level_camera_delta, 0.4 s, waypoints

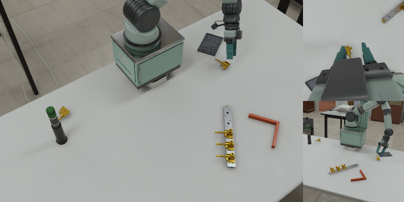R 376 1180 1193, 7 86 -50, -44 -42 -79, 50. Camera 1276, 0 79 61, 100 0 0

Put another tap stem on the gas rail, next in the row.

R494498488525452507500
